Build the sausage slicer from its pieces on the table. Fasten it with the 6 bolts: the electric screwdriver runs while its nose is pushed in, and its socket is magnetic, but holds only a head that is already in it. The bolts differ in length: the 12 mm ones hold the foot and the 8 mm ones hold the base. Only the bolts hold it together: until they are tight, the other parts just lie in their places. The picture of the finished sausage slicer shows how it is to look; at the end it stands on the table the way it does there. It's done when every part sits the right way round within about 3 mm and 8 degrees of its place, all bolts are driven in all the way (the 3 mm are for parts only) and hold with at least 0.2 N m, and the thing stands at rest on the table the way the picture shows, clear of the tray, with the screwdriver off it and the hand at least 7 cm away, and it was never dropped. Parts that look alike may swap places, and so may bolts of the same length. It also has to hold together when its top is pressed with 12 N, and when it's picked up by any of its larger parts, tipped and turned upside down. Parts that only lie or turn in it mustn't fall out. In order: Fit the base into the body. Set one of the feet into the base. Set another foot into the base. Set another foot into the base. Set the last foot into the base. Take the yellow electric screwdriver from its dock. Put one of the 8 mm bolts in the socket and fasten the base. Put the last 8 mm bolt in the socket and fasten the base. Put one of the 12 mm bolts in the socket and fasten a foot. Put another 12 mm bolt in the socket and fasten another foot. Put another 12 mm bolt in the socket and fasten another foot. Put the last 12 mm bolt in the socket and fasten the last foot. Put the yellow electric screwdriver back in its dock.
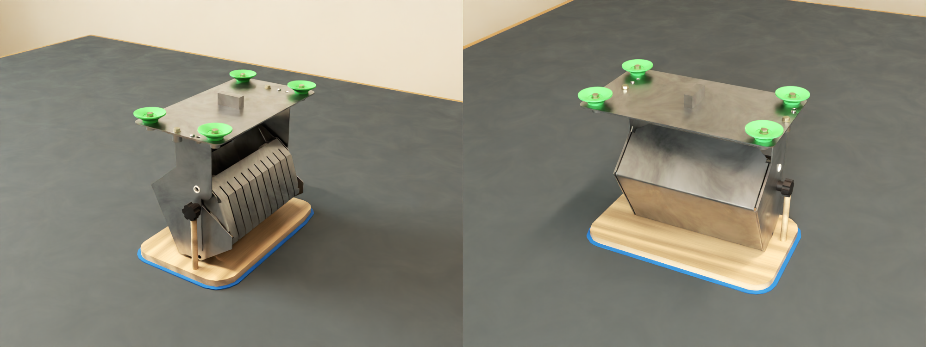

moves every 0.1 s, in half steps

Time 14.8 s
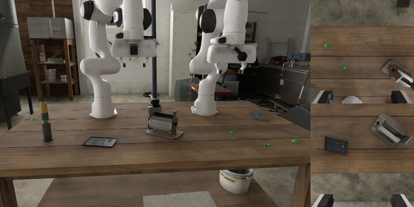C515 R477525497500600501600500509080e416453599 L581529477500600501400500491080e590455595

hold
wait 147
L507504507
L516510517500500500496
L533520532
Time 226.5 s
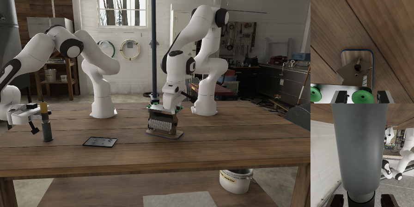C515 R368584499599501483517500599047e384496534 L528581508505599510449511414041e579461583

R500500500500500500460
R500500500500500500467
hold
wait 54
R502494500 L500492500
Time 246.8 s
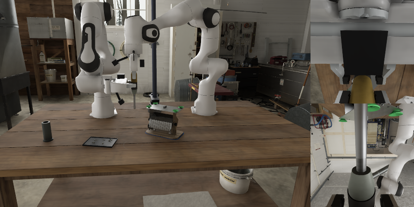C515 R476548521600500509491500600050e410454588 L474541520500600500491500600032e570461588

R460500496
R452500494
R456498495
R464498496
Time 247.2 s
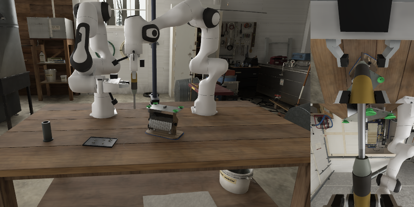C515 R467548520600500509491500600050e407454588 L474541520500600500491500600032e570461588

R480500499
R492500501
hold
hold
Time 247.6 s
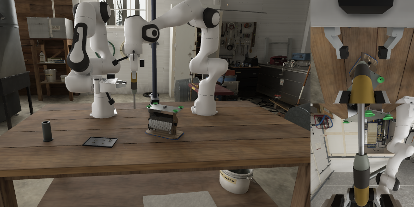C515 R464548520600500509491500600050e407454588 L474541520500600500491500600032e570461588

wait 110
R500500500500500500503
R497508495499500506500 L508490501
R493516491498502514494 L520480503
R486530484497504528500e487498520 L540460504
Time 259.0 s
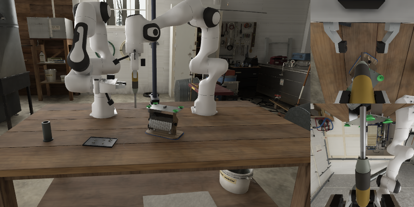C515 R463550519600505508492500600053e407454589 L476539520500600500491500600032e571460590

R481542477497506544485 L558442507
R477556468497508558500 L574430508
R476566460497510568478 L582430509
R475572457498510575500 L592444509
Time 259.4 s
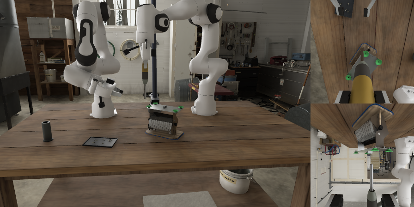C515 R459560513593536504496499600053e406453593 L488528522499600500491500600032e577455604

R472572461498510577472 L600460510
R466572462497510579500 L599484512
R462572459500512577492 L589500510
R466566462501510571500 L562516506500500498500
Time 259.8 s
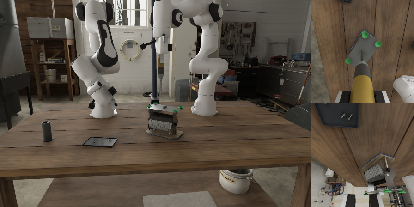C515 R451577504555584499504498600018e413454588 L511522524499600500491500600032e582453621

R469558467502508565500 L528524503
R473552469502508563494 L506524503
R478554472503508559500
R480556474503508557497e550524441 L500500500
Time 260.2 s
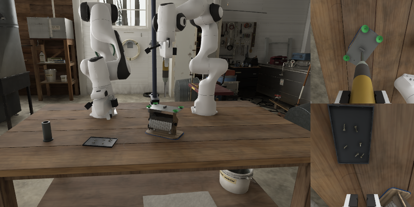C515 R446587498517598500510498599012e421457576 L514526525500600500491500600032e583453622

R478558476504506551500
R480558476503504545500
R484552483501504531500 L500500500
R493542493
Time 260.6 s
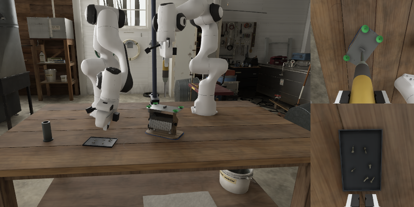C515 R441599493483598503515499599007e433463565 L514526525500600500491500600032e583453622

R498524500
R500510500
R500500500500500500500
hold
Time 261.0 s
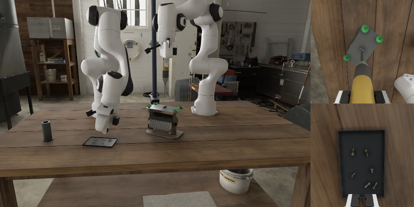C515 R441604492480598503516500599007e435465563 L514526525500600500491500600032e583453622

R500500500
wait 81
R499500504499500496500
R496500510498502488500
R493508517498504477500
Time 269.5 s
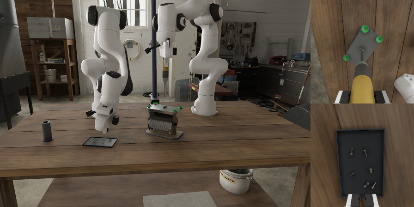C515 R441604493482598503516500599007e433464563 L514526525500600500491500600032e583453622

R490522525497506471500
R490530523496506475500
R494528511
R499520504
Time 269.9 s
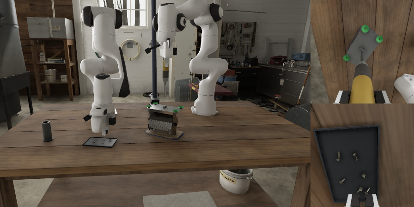C515 R439609497500600500519500598007e429465560 L515526525500600500491500600032e583453622

R502510500
R500502500 L500498500
hold
hold
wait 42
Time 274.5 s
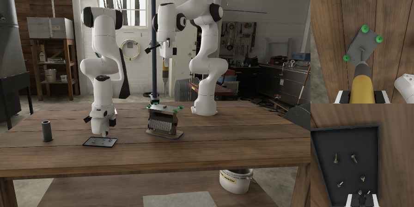C515 R439610497499600501519500598007e429466559 L514526525500600500491500600032e583453622

R500504500
R500512500
R500520502
R500522500e511514482
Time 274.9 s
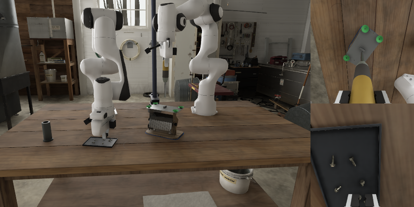C515 R439613498499600501519499598007e430467557 L514526525500600500491500600032e583453622

R502520498
R502514500
R500508500498502500500
R500506500
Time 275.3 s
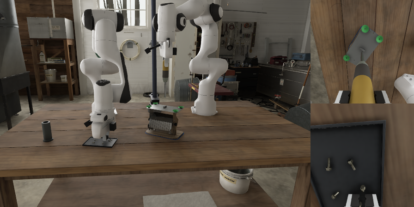C515 R439616497500600500520500598007e431469554 L514526525500600500491500600032e583453622

R498506502
R498504500
R500502500
R502502500
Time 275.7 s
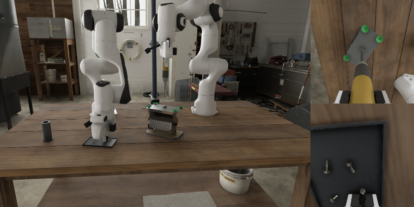C515 R439617497500600500520500598007e431470554 L514526525500600500491500600032e583453622

R500504500
hold
hold
hold
R500502500
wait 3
R502500502
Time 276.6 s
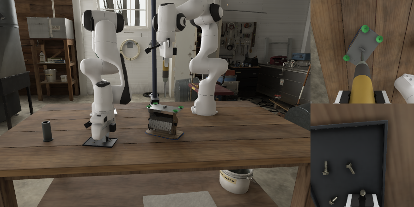C515 R439617497500600500520500598007e432470553 L514526525500600500491500600032e583453622

R502502502
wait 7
R498502500
hold
hold
hold
hold
hold
hold
R500500500500500500497
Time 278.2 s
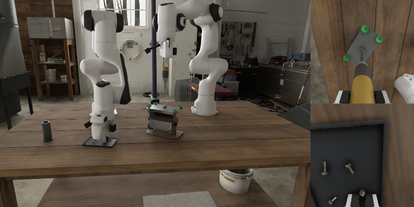C515 R439617498500600500520500598007e431470553 L514526525500600500491500600032e583453622

hold
hold
R500500500500500500497
hold
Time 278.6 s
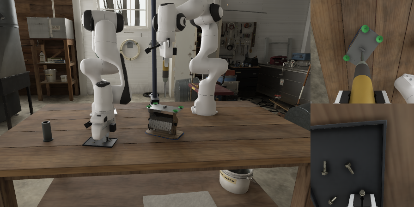C515 R439617498500600500520500598002e431470553 L514526525500600500491500600032e583453622

hold
R500500500500500500504
hold
hold
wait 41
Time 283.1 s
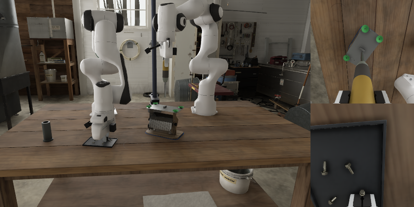C515 R439617498500600500520500598002e431470553 L514526525500600500491500600032e583453622

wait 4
R500498500
R500484500
R502468500502504502500
R505454505504522511500
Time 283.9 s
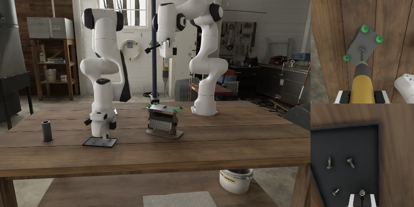C515 R439613498499600501523499597002e431468556 L514526525500600500491500600032e583453622

R506448513507540519500
R507452517512556528500
R509460518517564531500
R511466520523568532500
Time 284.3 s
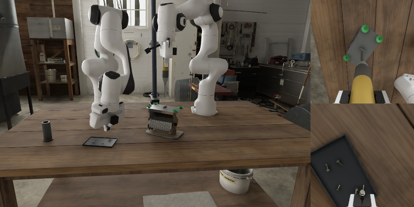C515 R441603501483597515562499579002e436464567 L514526525500600500491500600032e583453622

R513466522528570529500
R515466521530570525500e523510496
R517464521533570520500
R517466523536570516500
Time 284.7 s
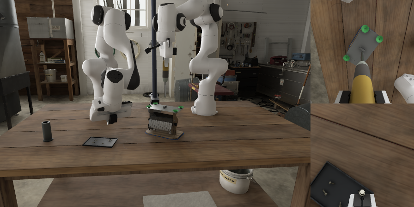C515 R444597505481589541590500543002e440465567 L514526525500600500491500600032e583453622

R517466523539570510500
R517466523539570506500
R519464523540570500500 L498498500500502500500
R520466524539570494500 L488494500500506500500
